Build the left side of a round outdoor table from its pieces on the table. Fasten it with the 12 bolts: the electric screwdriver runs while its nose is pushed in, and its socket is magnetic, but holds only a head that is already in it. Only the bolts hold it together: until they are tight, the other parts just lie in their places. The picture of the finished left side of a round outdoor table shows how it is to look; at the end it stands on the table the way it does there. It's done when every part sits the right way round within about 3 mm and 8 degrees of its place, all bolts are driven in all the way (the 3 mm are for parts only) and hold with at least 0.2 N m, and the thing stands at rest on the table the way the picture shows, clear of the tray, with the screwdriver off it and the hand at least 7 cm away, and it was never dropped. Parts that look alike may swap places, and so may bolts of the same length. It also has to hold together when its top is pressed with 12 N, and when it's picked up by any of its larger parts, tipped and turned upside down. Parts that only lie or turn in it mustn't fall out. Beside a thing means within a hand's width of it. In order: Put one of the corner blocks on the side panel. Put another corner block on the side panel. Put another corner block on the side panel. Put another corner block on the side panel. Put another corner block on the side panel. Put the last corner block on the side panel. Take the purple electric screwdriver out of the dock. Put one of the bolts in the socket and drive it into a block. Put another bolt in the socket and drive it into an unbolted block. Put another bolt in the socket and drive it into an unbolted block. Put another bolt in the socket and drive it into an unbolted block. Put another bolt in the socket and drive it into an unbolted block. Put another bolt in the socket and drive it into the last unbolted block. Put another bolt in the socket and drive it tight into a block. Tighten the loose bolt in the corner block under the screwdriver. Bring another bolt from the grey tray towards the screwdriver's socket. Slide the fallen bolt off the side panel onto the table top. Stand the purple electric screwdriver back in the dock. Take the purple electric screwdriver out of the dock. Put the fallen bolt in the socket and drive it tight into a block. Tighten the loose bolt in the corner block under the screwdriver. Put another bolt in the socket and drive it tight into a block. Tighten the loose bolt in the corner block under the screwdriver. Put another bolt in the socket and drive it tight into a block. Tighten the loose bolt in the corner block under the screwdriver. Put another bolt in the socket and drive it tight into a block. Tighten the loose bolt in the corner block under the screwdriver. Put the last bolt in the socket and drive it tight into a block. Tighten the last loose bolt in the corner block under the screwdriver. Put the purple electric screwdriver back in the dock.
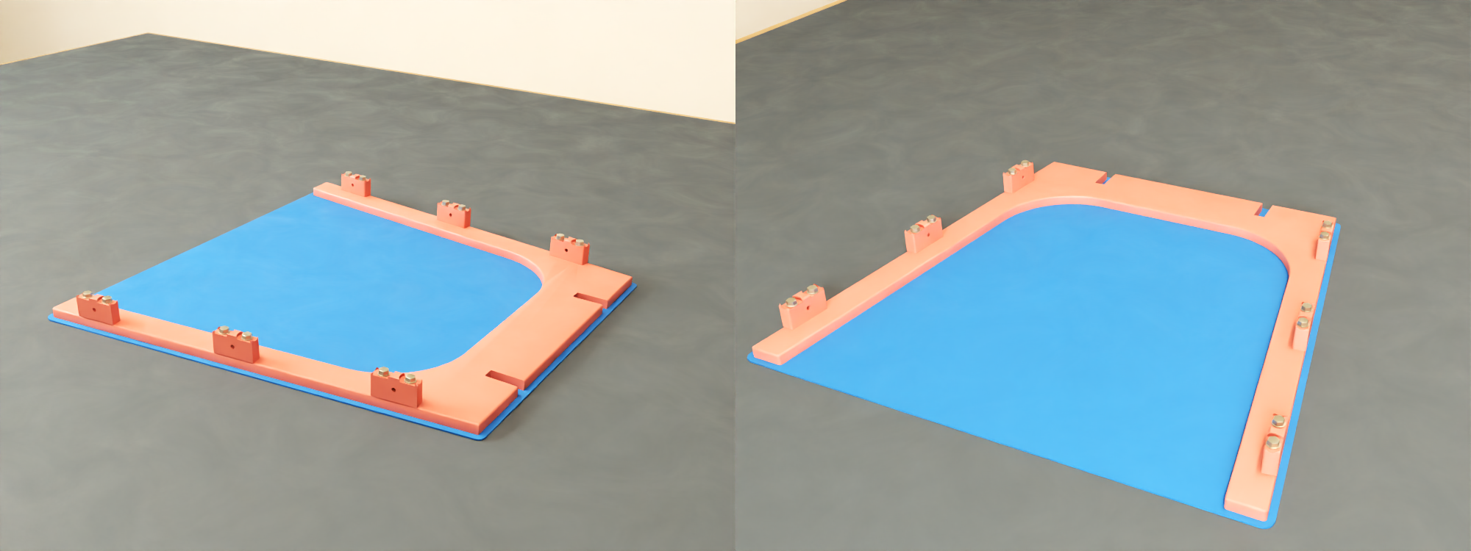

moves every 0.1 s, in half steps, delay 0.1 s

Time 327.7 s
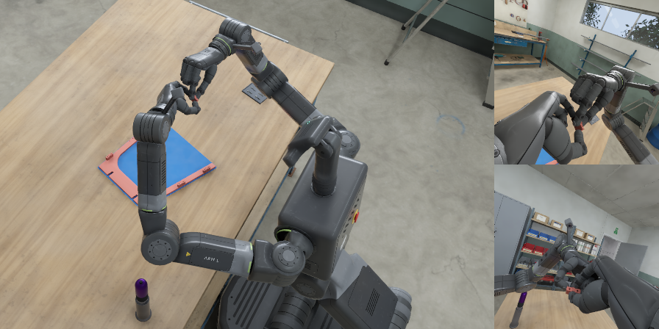C553 R499777508477570433436437456000t515537624i516555626m507544572r490540564l479540557e559824575 L499780507572553545551504414013t517473607i517434607m506455563r490457556l478458551e485822421

Rt502511496m500500497l501501498
Rm500500497r500500497l501501498
Rm500500497r500500497l500500498
Rm500500497l500500498
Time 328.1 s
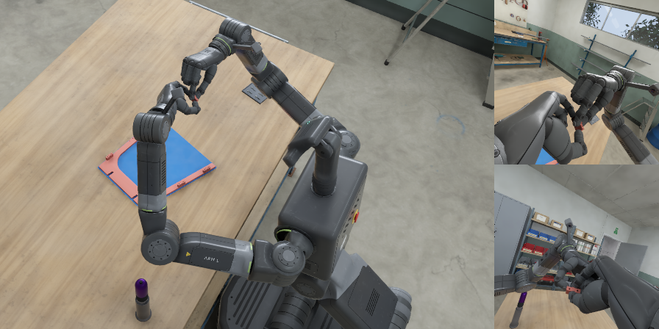C553 R499777508477570433436437456000t515537624i517555626m507544568r491540560l479541555e559824575 L499780507572553545551504414013t517473607i517434607m506455563r490457556l478458551e485822421

Rm500500497r500501497l500500498 Li501505499
Rm500500497l500500498 Lt500496498i500503499
Rm500500497 Lt500499500i500501500
Rm500501498r499501499l500501498 Lt500501500i500499500
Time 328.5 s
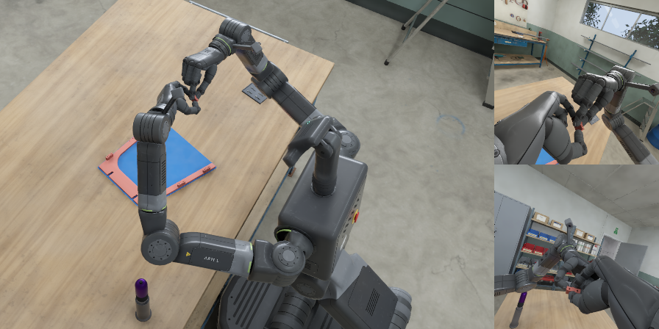C553 R499777508477570433436437456000t515537624i517555626m507544565r491541557l479541552e559824575 L499780507572553545551504414013t517473607i517434607m506455563r490457556l478458551e485822421

Lt500502500i500498500
Rr499501499l500501499 Lt500503500i500497500
Rr500501499 Lt500503500i500497500
Lt499507500i499492500m500501505r500500503l500502504
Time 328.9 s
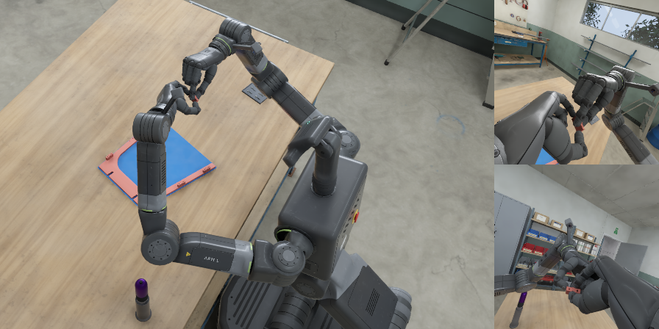C553 R499777508477570433436437456000t515537624i517554626m507545563r490542556l478542551e559824575 L499780507572553545551504414017t517475607i517431607m506455563r490457556l478458551e485822421

Rr500501499 Lt499508500i499492500m500501506r500501504l500501503
Lm500500506r500502507l501502506
Lm500500506r500501504l501501504
Lm500500506r500499503l500500503
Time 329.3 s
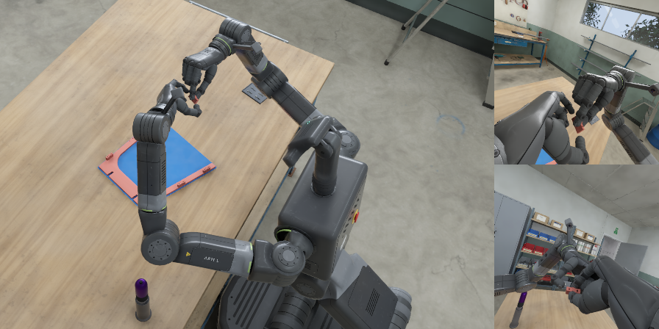C553 R499777508477570433436437456000t515537624i517554626m507545563r490543556l478542551e559824575 L499780507572553545551504414029t516483607i516423607m506456569r490459561l479460556e485822421

Lr500500502l500500502
Lr500500502l500500502
hold
Lr500501501
Lr500501501
hold
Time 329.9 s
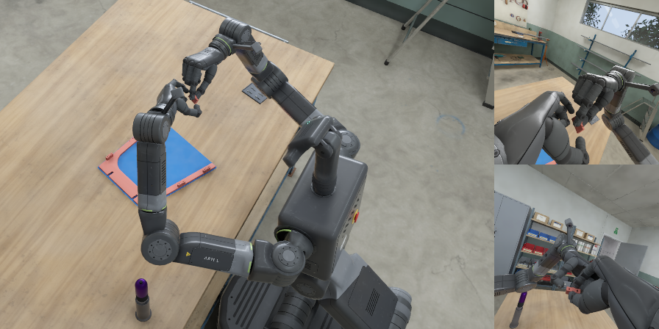C553 R499777508477570433436437456000t515537624i517554626m507545563r490543556l478542551e559824575 L499780507572553545551504414029t516484607i516423607m506456574r490460565l478461559e485822421

Rt502512497 Lr500500501
Lr500500501
hold
hold
hold
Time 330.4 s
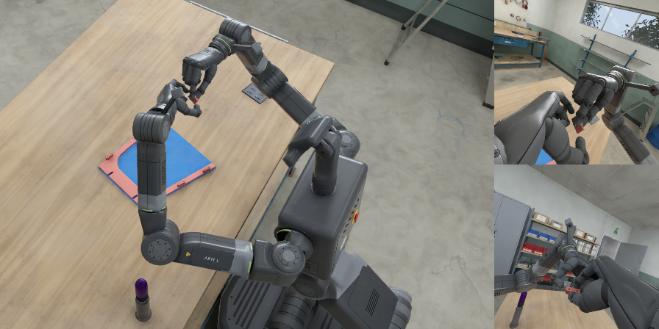C553 R499777508477570433436437456000t515537625i517554626m507545563r490543556l478542551e559824575 L499780507572553545551504414029t516484607i516423607m506456574r490460566l478461559e485822421

L501498498
R505490507t503512496 L494492492
R507482516500502500500 L484490485499500502500
R503492531500506497500 L477502471492498509500
R495514545498512493500 L474524459485494521500
R481548552499518489500 L474548443476492532500
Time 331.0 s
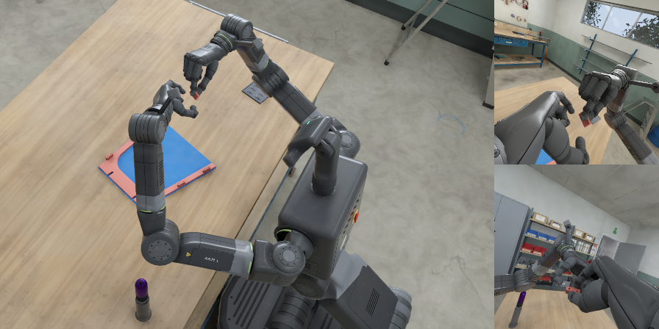C553 R499775511477570433435437457000t516537625i517555626m507545563r490543556l478542551e560823575 L496780505571555544551503414029t516484607i516423607m506456574r490460566l478461559e485820420

R470576550499522486500 L475568436470490540500
R462592547498526483500 L478582433467490543500
R462594547498526483500e533548527 L481586435467490543500
R463594545498526483500i501489496 L482588436467490543500
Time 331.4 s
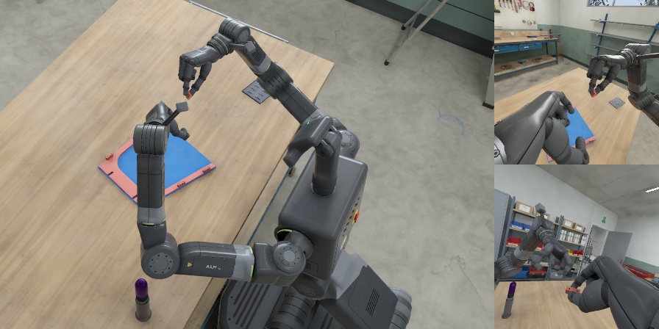C553 R493788521474572435424444468000t516537625i517555626m507545563r490543556l478542551e565831580 L490793493552578536556501417029t516484607i516423607m506456574r490460566l478461559e485820409

R462594547497526485500 L481588435469490542500
R461594545497526485500 L481588435472492534500
R461594545500526484500t501512496 L479590434479492526500e517534426
R462594544500526484500 L478590433486492517500
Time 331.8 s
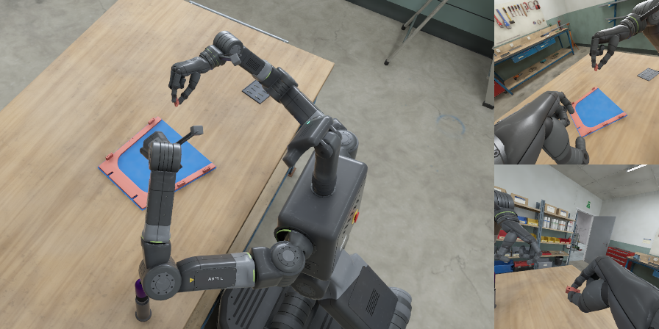C553 R486805529471573438415451482000t516537625i516554626m507545563r490543556l478542551e571840584 L485810481529593523561501421029t516484607i516423607m506456574r490460566l478461559e486825397

R465596543498526483500 L476592431492492509500
R466600542498526483500 L474592430499494502500
R463598542498526483500 L474590430504494495500
R462594544500526484500 L474588430506494492500
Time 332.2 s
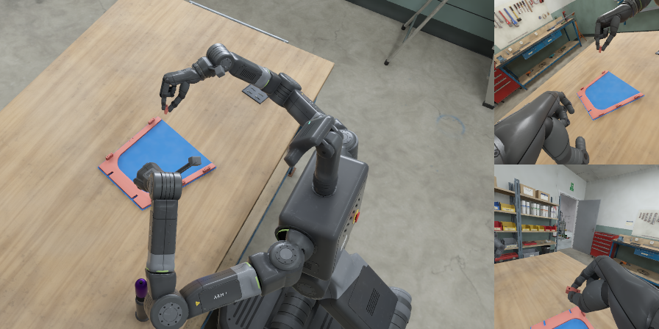C553 R478825538470576443408462498000t516537625i516554626m507545563r490543556l478542551e575847585 L480829467518597516565500424029t516484607i516423607m506456574r490460566l478461559e492835379

R462592544499526486500 L476586431506494492500
R462590544499526486500 L478578435506496492500
R462588547497526485500e492516494 L481568444507496495500
R461588545498526483500 L486554457505496497500
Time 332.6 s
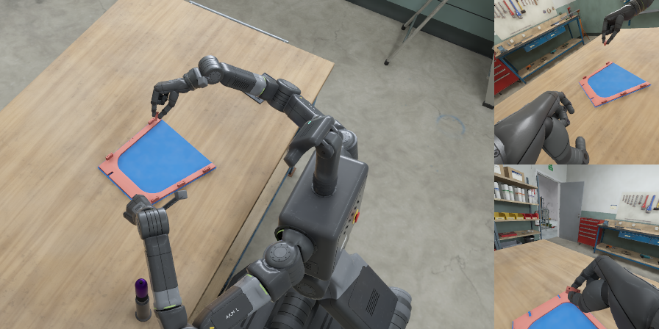C553 R470844547468579447405472515000t516537625i516554626m507545563r490543556l478542551e576852584 L474846454522595520568500427029t516484607i516423607m506456574r490460566l478461559e505842361

R461592545498528483500 L490542468503496497500
R462594544498528483500 L495526481503498497500
R463596545499526486500 L497516487
R463594545499526486500 L499508494
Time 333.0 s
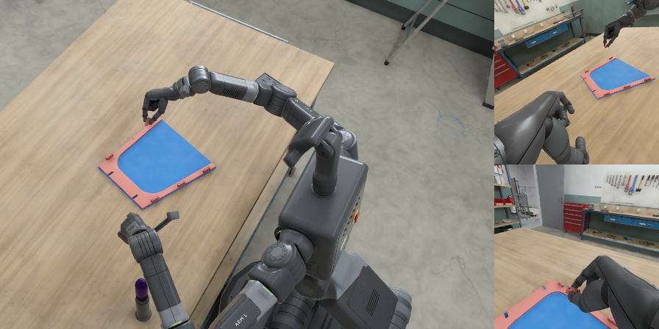C553 R460865557469582452407485535000t516537625i516554626m507545563r490543556l478542551e573856582 L471858445524594524570500428029t516484607i516423607m506456574r490460566l478461559e513841353

R465592543500526484500
R466584542499524486500 L503500500
R470574537499522489500
R476556529499516492500 L503498500
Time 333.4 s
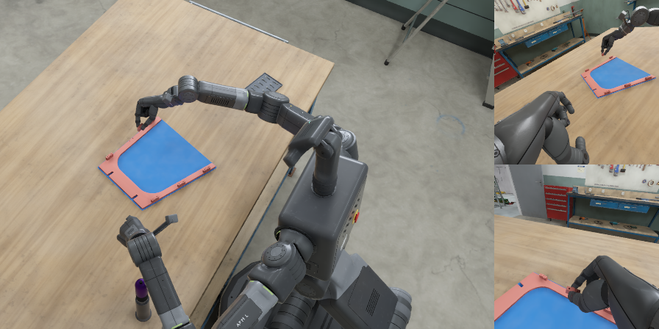C553 R453882565470585456413494548000t516537625i516554626m507545563r490543556l478542551e567859576 L471859444525594525570500428029t516484607i516423607m506456574r490460566l478461559e514840352

R484538523501512493500
R492522516501508496500
R497512510500506497500
R499506507
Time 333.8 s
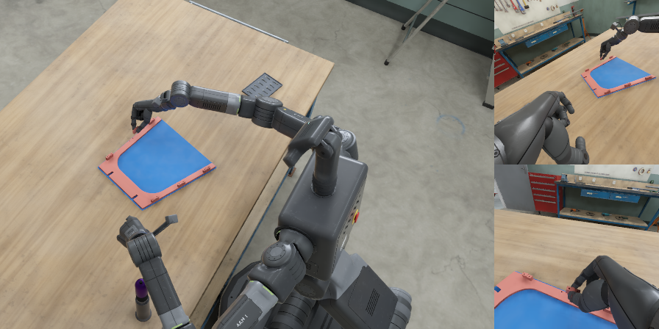C553 R448893571471586458418500557000t516537625i516554626m507545563r490543556l478542551e562860572 L471859444524594524570500428029t516484607i516423607m506456574r490460566l478461559e515840351

R499502504500502500500
hold
Rt501512495
hold
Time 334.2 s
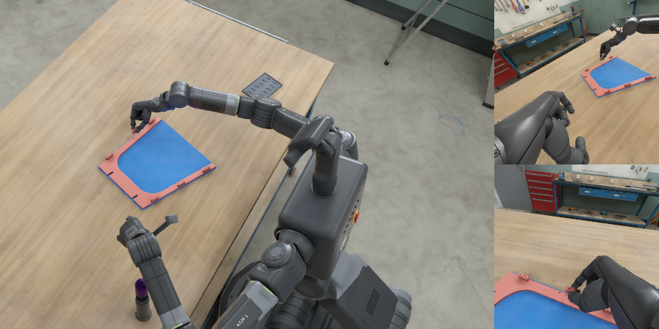C553 R448895572471586459419501559000t516537625i516554626m507545563r490543556l478542551e561860571 L471859444524594524570500429029t516484607i516423607m506456574r490460566l478461559e515840352

hold
Rt501512496
hold
hold
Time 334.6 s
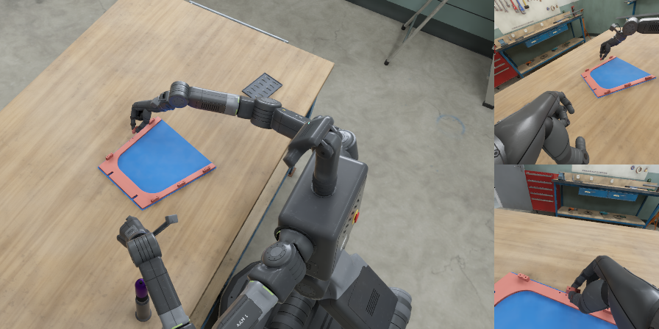C553 R448895572471586459419500559000t516537624i516554626m507545563r490543556l478542551e561860571 L471859444524594525570500428029t516484607i516423607m506456574r490460566l478461559e515840352

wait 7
R503498500
R501502496500502500500
R498504493501504498500
R498506490503504500500e493496496
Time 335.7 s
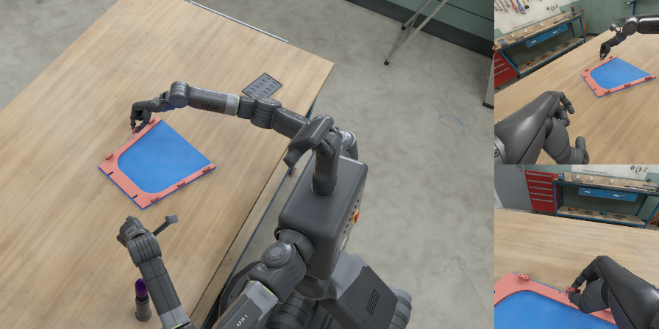C553 R448895572470586459419501559000t515537624i516554626m507545563r490543556l478542551e561860571 L471859444524594525570500428029t516484607i516423607m506456574r490460566l478461559e515840352

R496504492503504500500
R498504493503504500500
R496504492501504498500
R498506493501504498500
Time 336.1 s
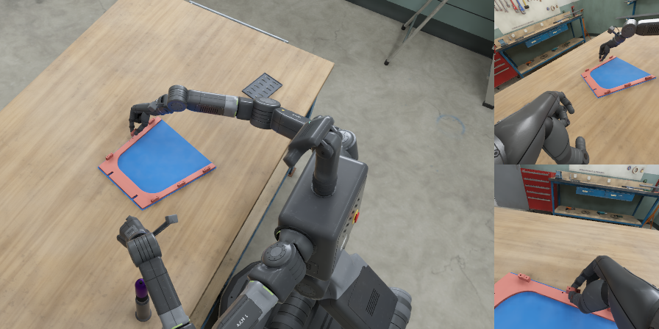C553 R447896570470587461421500561000t515537624i516554626m507545563r490543556l478542551e560860570 L471859444524594525570500428029t516484607i516423607m506456574r490460566l478461559e515840352

R498506493501504498500
R498506493503504500500
R496504492
R496504492503502500500
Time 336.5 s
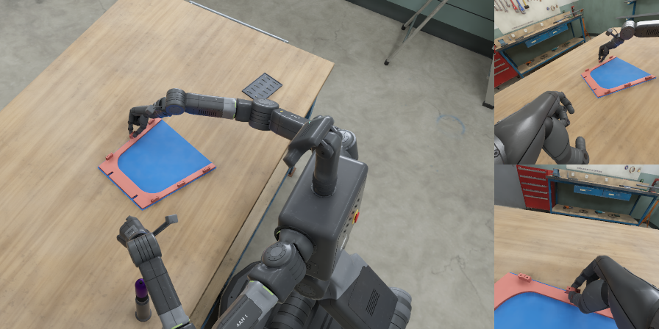C553 R446898569470588463423500564000t515537624i516554626m507545563r490543556l478542551e559860569 L471859444525594524570500429029t516484607i516423607m506456574r490460566l478461559e515840352

R498506493503504500500
R498508496
R501508498
R502506501
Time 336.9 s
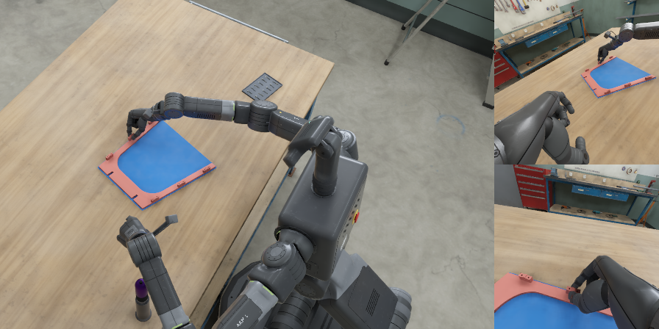C553 R445900567469589465424499565000t515537624i516554626m507545563r490543556l478542551e558861567 L471859444524594525570500428029t516484607i516423607m506456574r490460566l478461559e515840352

hold
R503500500
R503500500
hold
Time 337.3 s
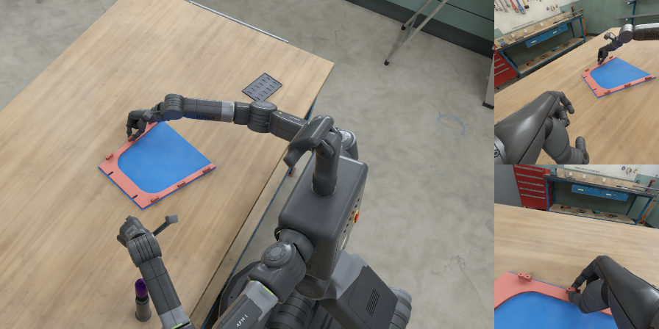C553 R445901568469589465424499565000t515537624i516554626m507545563r490543556l478542551e558861567 L471859444524594524570500428029t516484607i516423607m506456574r490460566l478461559e515840352

hold
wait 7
Rt501507498i501494498
Rt500501500i500499500
Rt500499500i500501500
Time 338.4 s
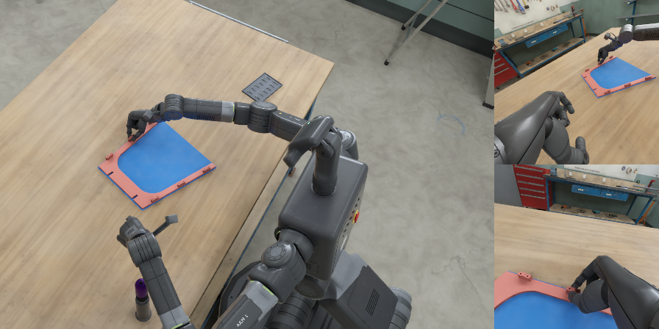C553 R445901567469589465424499565000t515537624i516555626m507545563r490543556l478542551e558861567 L471859444524594525570500428029t516484607i516423607m506456574r490460566l478461559e515840352

Rt500499500i500501500
Rt500498500i500502500
Rt500498500i499503500
Rt500493499i499509499m500499503r500499502l500499502
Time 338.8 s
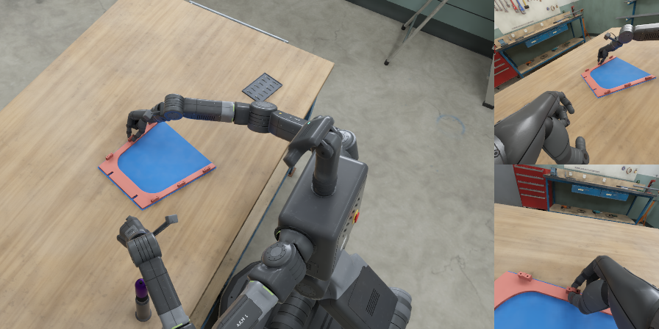C553 R445901567469589465424499565000t515535624i516556626m507545563r490543556l478542551e558861567 L471859444524594525570500428029t516484607i516423607m506456574r490460566l478461559e515840352

Rt500494500i499507499m500498504r500499503l500499503
Rt500497500m500499508r500498507l501497504
Rr500500505l501498505
Rr500499503l500499504
